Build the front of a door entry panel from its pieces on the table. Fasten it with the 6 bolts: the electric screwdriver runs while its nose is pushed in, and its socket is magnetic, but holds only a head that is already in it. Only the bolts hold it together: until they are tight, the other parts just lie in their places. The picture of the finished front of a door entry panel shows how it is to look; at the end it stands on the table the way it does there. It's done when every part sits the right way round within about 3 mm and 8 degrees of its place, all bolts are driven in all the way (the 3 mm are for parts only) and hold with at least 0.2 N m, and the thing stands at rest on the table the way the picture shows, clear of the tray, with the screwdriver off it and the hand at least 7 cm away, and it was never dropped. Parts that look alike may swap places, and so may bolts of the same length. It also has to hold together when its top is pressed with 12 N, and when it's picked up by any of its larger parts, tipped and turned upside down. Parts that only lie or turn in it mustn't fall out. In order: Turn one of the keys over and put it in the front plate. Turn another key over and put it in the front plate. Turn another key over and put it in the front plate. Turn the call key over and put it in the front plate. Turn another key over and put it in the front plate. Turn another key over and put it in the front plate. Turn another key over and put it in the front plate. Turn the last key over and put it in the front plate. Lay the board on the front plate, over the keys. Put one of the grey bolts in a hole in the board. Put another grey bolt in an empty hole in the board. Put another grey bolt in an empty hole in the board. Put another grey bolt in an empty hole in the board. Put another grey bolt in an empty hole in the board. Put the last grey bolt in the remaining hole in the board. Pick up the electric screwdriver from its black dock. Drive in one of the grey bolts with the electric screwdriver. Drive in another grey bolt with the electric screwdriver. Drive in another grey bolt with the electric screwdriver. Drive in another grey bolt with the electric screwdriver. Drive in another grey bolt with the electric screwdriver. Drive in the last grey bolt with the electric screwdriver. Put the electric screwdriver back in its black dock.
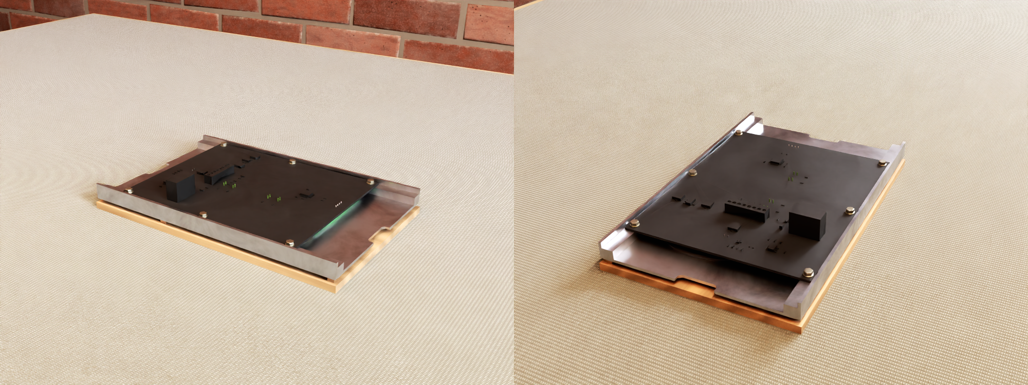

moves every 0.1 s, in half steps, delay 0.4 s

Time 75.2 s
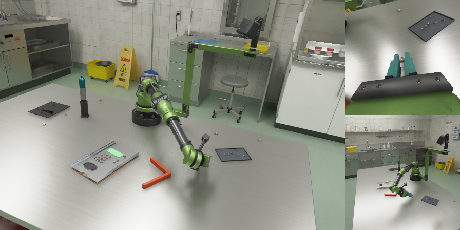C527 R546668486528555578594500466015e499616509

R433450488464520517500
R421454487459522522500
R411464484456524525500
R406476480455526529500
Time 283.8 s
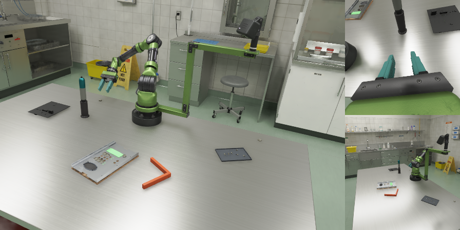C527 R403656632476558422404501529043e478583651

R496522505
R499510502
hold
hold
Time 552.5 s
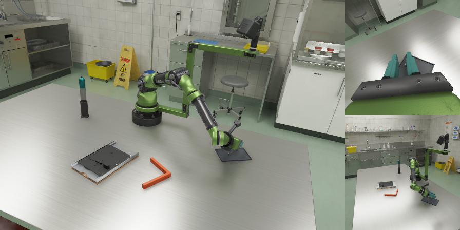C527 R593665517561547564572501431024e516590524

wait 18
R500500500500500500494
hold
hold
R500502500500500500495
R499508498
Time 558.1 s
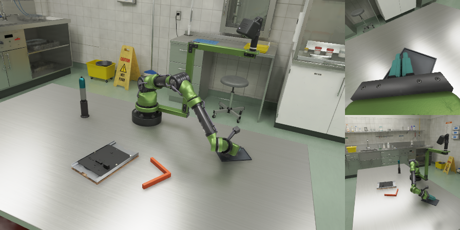C527 R593672516561547564572501430007e517595523

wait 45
R500496500
R500490500
R496480501
R490470499498498501500
R473462499495494505500
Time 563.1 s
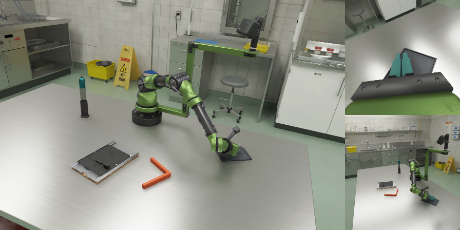C527 R593671516561547564572501430006e517594523

R452456495492490506500
R431458494490484508500
R415460493489480511500
R407466493486478513500
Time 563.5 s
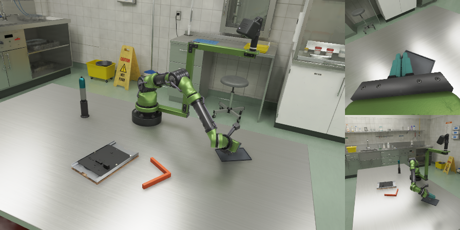C527 R590665516560549564573500432006e515589524

R403470492484478512500
R402476494485476510500
R400480493483476510500
R398482493483476510500
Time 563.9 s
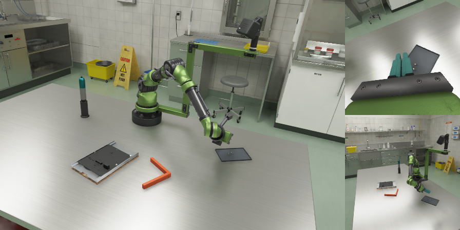C527 R573656515547559566581500442006e508577528

R398484493483476510500
R396488492483476510500
R396492492481476507500
R397494488481476507500
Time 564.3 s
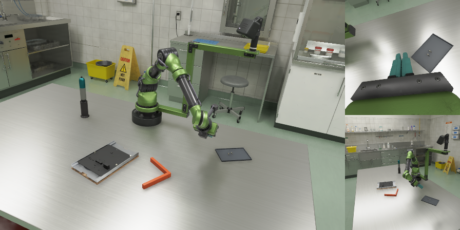C527 R551652513532570564590500456006e500568532

R399496483479474507500
R401498477480474505500
R400500471480476505500
R400502471480476505500
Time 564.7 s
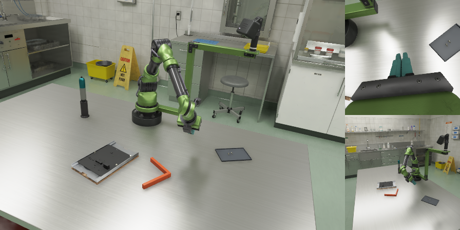C527 R529649511517580557596500472006e493561538

R400504473481476503500
R399506476481478501500
R399508483481480501500
R397510488481478501500
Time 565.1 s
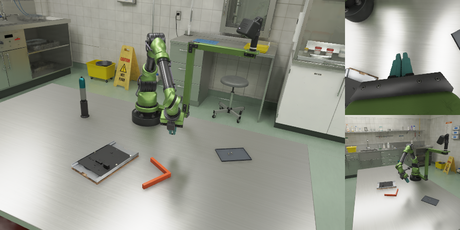C527 R507649506505589546600500490006e487556543

R398508495482478499500
R399510499482480497500
R397512505480480497500
R398514509480478497500
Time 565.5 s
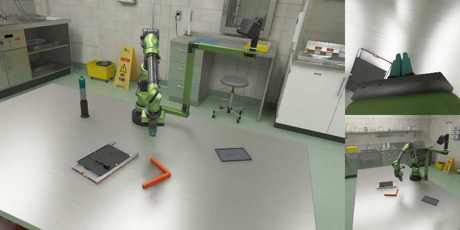C527 R485651502498594533600500507006e480553547

R399514512480476497500
R399516512480478497500
R400520508483478495500
R412524503485480496500
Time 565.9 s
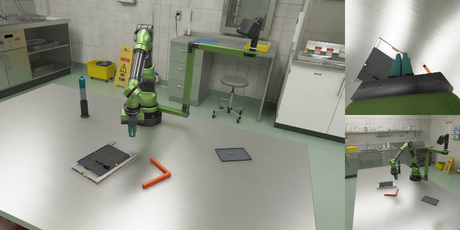C527 R462654503497598518597499523006e474550553

R429528501486486496500
R454532500492490498500e480512482
R480532499496494499500
R494526498
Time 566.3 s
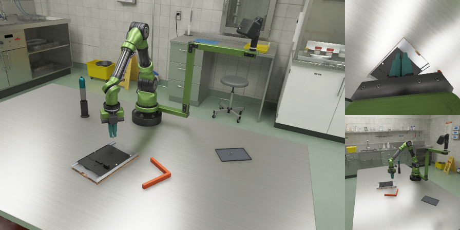C527 R441658504499600504592499539006e467550556

R498518501
R500508500
hold
hold
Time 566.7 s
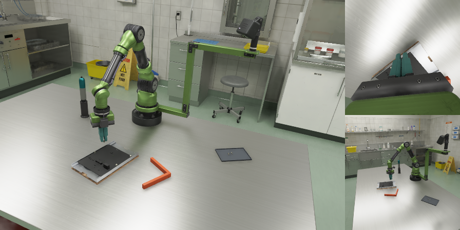C527 R435665504500600500590500543006e463552552

hold
hold
hold
hold
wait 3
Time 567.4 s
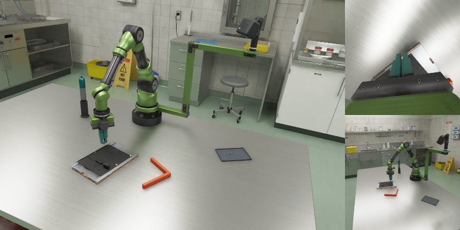C527 R435666504500600500590500543006e463553551

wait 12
R509502506
R524504519
R528506518
R517510507
R508510500
R505506497
hold
R501502498
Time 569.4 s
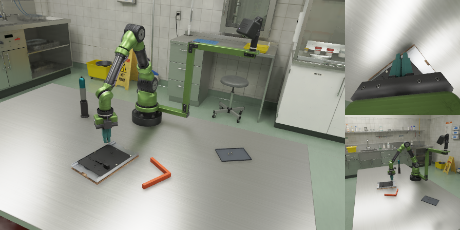C527 R439667507500600500590500543006e464552553

hold
hold
hold
hold
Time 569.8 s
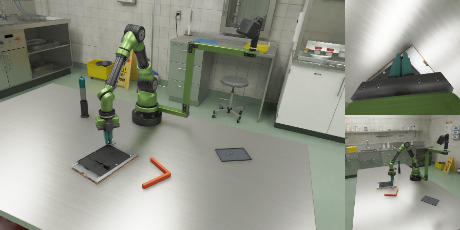C527 R440668507500600500590500543006e464552552

R498500499
hold
R500502500
R502502499
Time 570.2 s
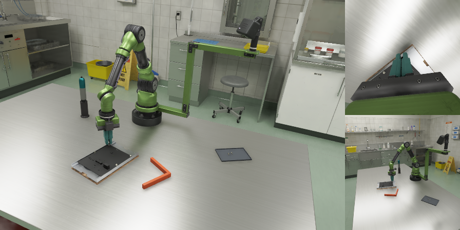C527 R440668507500600500590500543006e464552552

hold
R502502501
hold
R500504500
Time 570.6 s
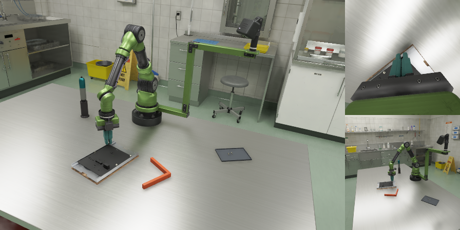C527 R440668507500600500590500543006e464552552

hold
hold
hold
R500506500
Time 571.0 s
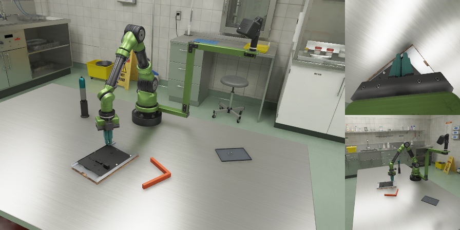C527 R440668507500600500590500543006e464552552

hold
R500508500
hold
hold
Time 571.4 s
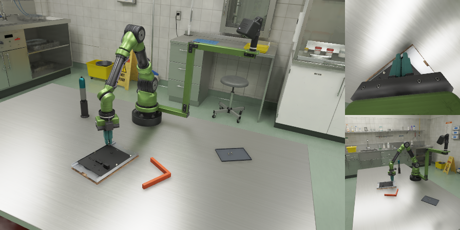C527 R440668507500600500590500543006e464552552

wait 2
R500506500
R499502502
R499496504
R498494501
R498498499
R501502498
R501504496
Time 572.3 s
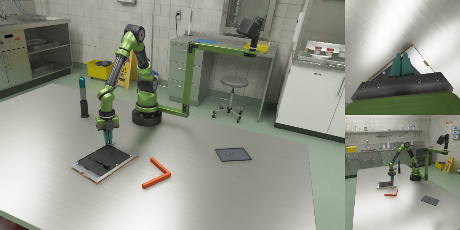C527 R440668507500600500590500543006e464552552

R502502499
hold
hold
hold
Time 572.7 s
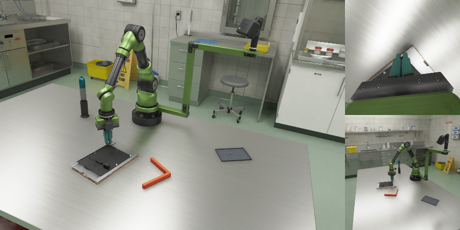C527 R440668507500600500590500543006e464552552

R498502499
hold
hold
R501502498
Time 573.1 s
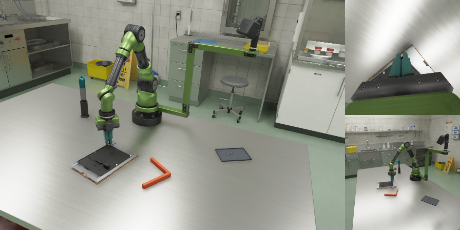C527 R440668507500600500590500543006e464552552

hold
R502502499
hold
R502500501
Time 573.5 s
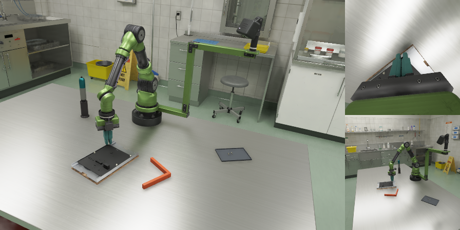C527 R440668507500600500590500543006e464552551

R501500502
R499500502
R498502499
R499502498
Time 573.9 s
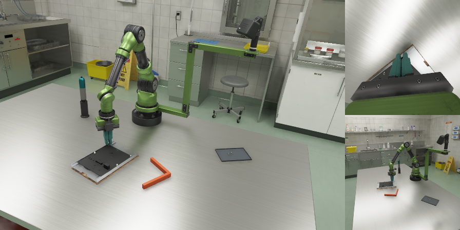C527 R440669506500600500590500543006e464552551

R501502498
hold
R502502501
hold
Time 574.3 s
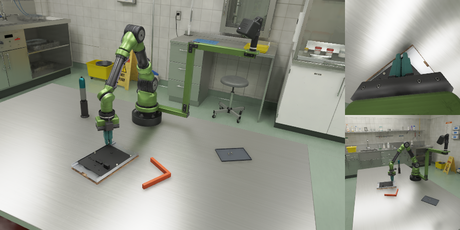C527 R440669507500600500590500543006e464552551

hold
hold
hold
hold
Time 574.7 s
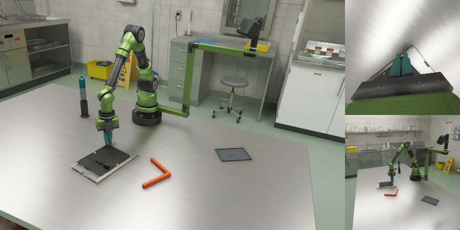C527 R440669507500600500590500543006e464552551

R501502498500500500507
hold
hold
hold
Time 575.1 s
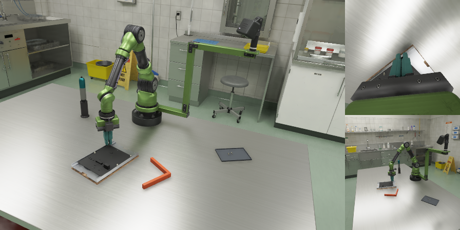C527 R440669507500600500590500543006e464552551

hold
R500500500
hold
R500496500
